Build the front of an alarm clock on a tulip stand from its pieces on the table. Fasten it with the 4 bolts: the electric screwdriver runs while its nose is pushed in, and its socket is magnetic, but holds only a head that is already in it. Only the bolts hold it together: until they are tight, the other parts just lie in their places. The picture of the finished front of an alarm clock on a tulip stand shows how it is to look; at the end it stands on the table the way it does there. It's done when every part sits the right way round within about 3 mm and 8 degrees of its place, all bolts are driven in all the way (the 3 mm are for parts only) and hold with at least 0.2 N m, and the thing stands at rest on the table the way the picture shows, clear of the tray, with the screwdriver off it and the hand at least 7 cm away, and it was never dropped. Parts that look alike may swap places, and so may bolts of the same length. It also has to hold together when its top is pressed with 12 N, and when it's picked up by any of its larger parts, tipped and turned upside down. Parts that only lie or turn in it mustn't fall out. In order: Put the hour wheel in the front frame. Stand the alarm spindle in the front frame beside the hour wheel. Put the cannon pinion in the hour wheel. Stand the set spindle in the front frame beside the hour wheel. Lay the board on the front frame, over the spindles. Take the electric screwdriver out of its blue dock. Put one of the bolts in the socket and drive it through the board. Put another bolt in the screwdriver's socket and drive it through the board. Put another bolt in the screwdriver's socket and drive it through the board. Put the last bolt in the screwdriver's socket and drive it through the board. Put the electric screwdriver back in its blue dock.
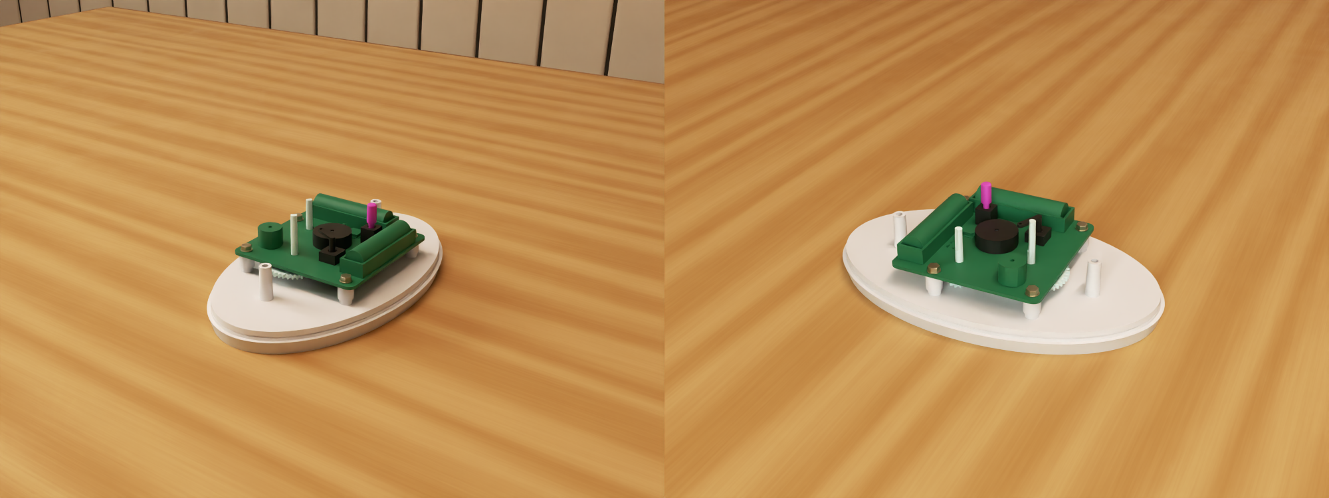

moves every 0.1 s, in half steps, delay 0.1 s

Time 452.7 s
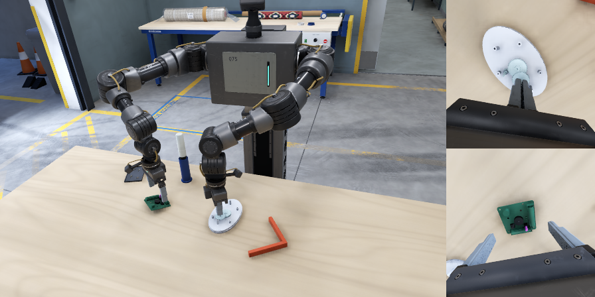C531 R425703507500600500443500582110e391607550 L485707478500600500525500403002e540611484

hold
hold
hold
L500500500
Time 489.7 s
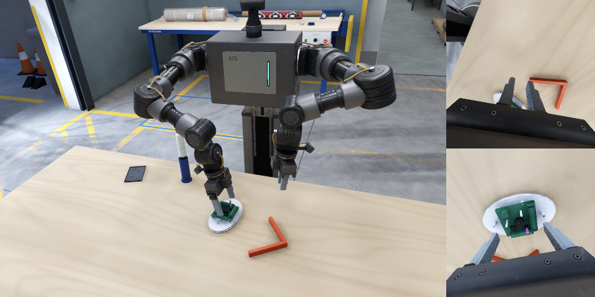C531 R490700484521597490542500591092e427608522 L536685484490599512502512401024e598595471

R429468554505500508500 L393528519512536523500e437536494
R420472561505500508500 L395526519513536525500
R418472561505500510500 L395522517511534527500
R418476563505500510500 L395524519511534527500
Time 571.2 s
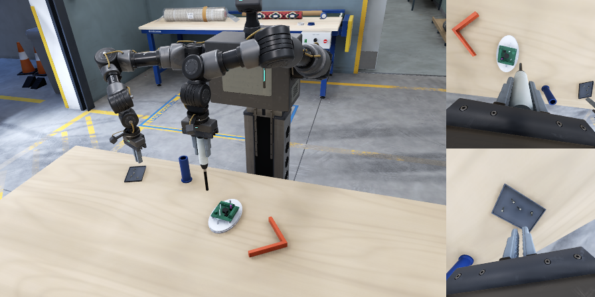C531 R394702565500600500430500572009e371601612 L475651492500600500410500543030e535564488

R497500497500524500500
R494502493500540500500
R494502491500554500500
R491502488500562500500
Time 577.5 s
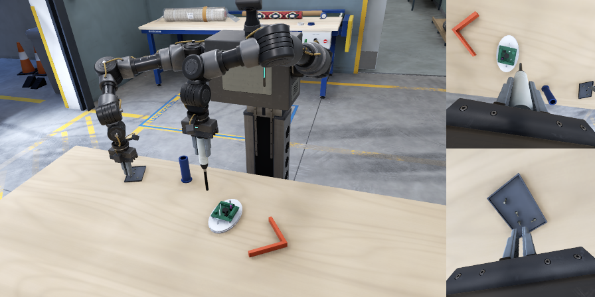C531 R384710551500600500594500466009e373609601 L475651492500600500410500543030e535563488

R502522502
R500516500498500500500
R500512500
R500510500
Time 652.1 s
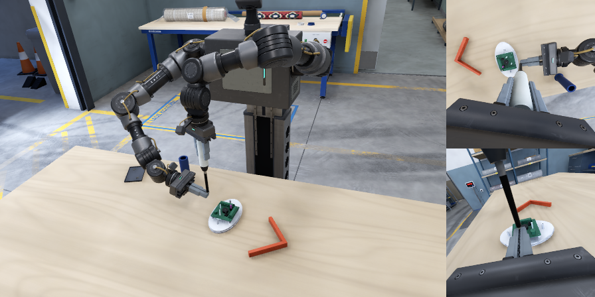C531 R475696492587525458457501410002e393635566 L475654492501600500436500577030e534564487

hold
L500506502
L500506500
hold
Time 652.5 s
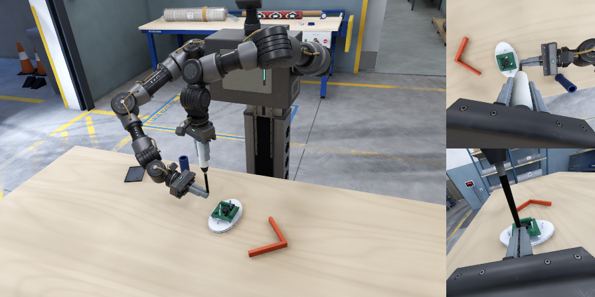C531 R475696491587525458457501410002e393635566 L475655492501600500436501577030e533564487

hold
L502506502
hold
L502504502
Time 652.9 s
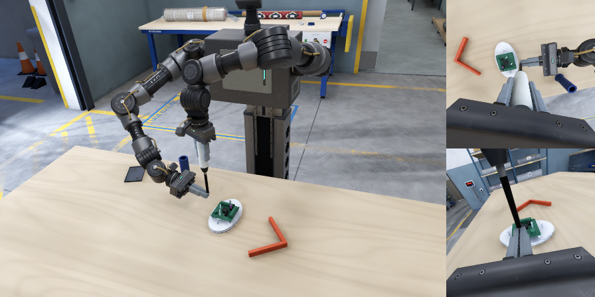C531 R475696491587525458457501410002e393635566 L475655492501600500436501577030e533565487

L500502500
L500500500
L500498500
hold
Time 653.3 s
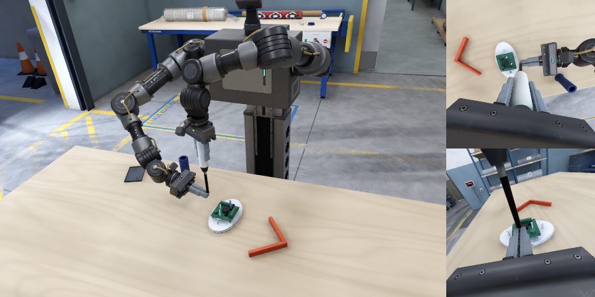C531 R475696491587525458457501410002e393635566 L475654492501600500436501577030e533564487

hold
hold
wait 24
R500498502500500498515
R500498502500500498508
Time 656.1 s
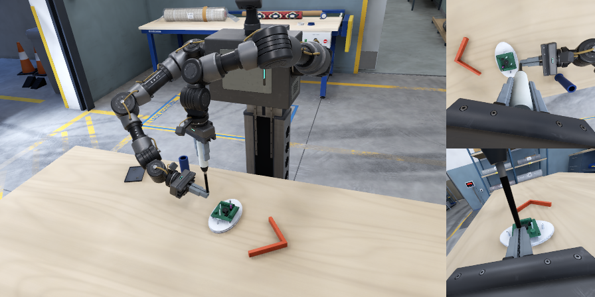C531 R476696491587525458457501410007e393635566 L475654492501600500436500577030e533564487

hold
hold
hold
R500502500500500500497
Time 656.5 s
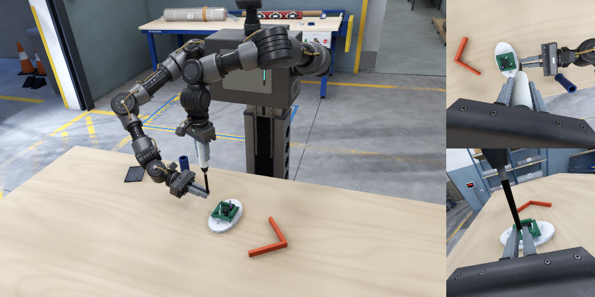C531 R475695491588524458457501410010e393635566 L475655492501600500436500577030e533565487

hold
hold
R500500502500500502495
hold
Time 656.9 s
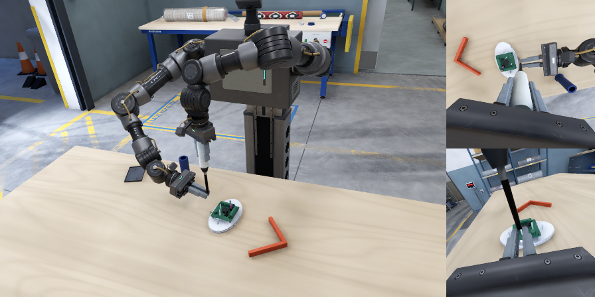C531 R475696491588524458457501410009e393635566 L475655492501600500436500577030e533565487

hold
R500500500500500500515
hold
hold
hold
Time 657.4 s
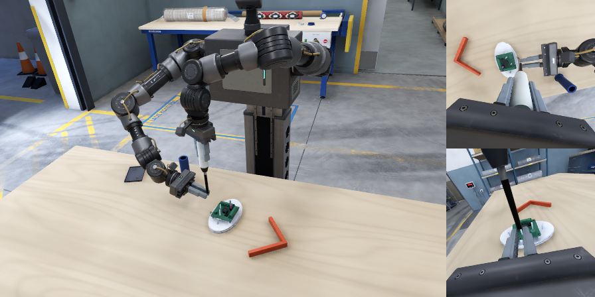C531 R475696491587524458456501410024e393635566 L475655492501600500436500577030e533565487

R502500500500500500485
hold
hold
hold
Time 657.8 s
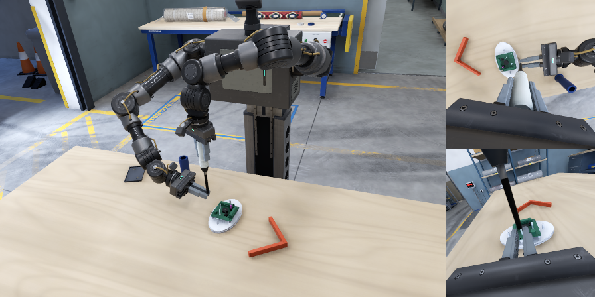C531 R475696491587524458456501410009e394635566 L475655492501600500436500577030e533565487

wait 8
R500498502 L502496500
R495496503500500502500 L505490497500498500500
R491496504501500506500 L510486492500494500500
R502498498505500513500 L522490479500486500500
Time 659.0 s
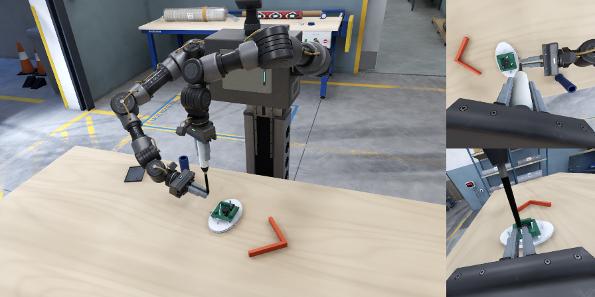C531 R474695492587526458456500410009e393634566 L476653491501600500435500576030e535564487

R520502490510498520500 L535498464500476500500
R546506476514498530500 L548510449500468500500
R560512467518500535491 L555520441500466500500
R562516466516500536500 L557528443500466500500
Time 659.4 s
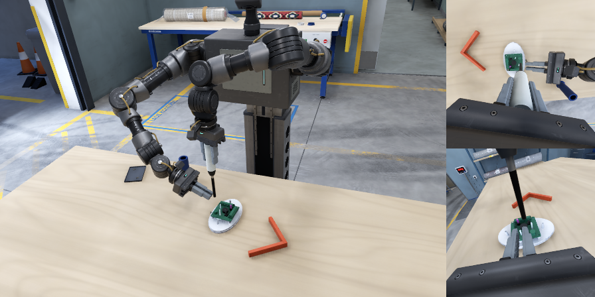C531 R482697488581545462457501410009e397625556 L485655481501600500421500561030e543566481

R553518470515500532500 L552530446498466500500
R537518480511500522500 L538532459498474500500
R520518488505500515500 L525532472500482500500
R507514496 L514532487500490500500
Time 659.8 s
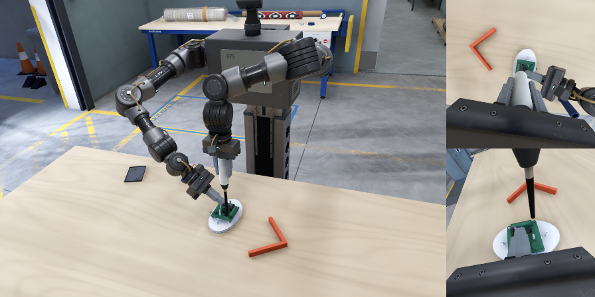C531 R490701483572561466457500410000e406621545 L493662472500600500411500545030e551572475

R504508499500500502500e510496490 L505526493
L502516500
L500508500500500500500
L500502500
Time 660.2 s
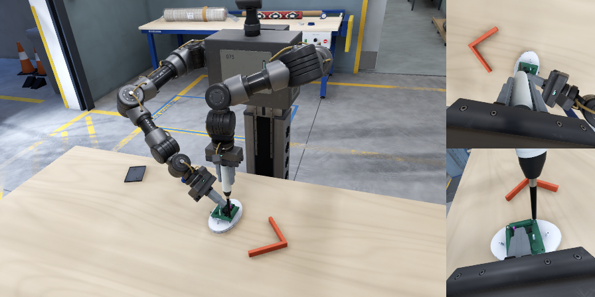C531 R491702483571562466457500410000e407620544 L494667471500600500410500543030e551575474

hold
hold
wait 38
R500500500
R500506500
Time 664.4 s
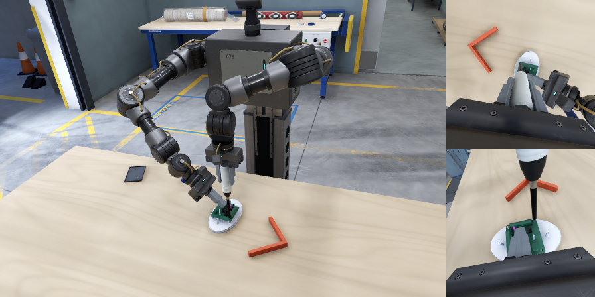C531 R491702483571562466457500410000e407620544 L494667471500600500410500543030e551575474

R498512500 L500500502
R498514502
R500512502 L500502500
R500510502 L500502500
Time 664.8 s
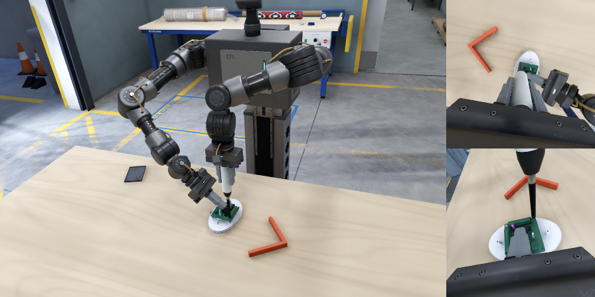C531 R490704483571562466457500410000e408622544 L494667471500600500410500543030e551575474

R500508500 L500502500
R500506500 L500502502
R500506500
L500502500
